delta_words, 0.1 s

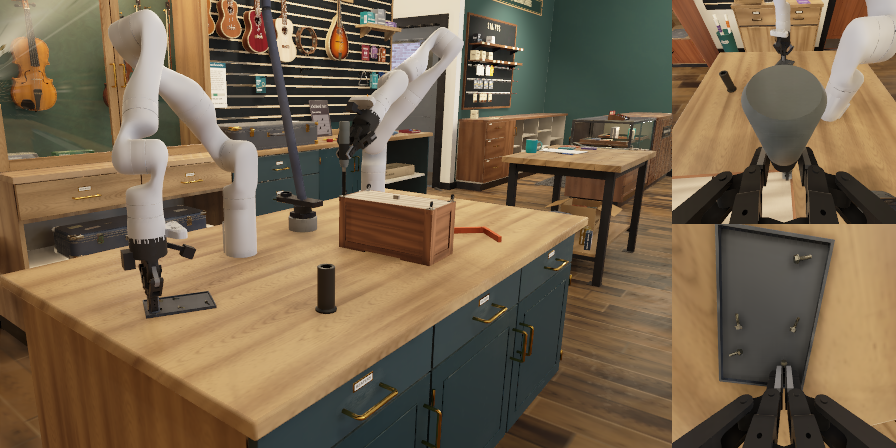R -389 436 1057, 0 100 0, 52 0 -86, 2. L 32 168 1572, -49 64 -60, -77 1 64, 30. Camera 464, 0 24 97, 100 -1 0

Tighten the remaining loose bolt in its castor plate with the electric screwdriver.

R down 1 close 1 L down 1 away 1 tipaway 1 close 30
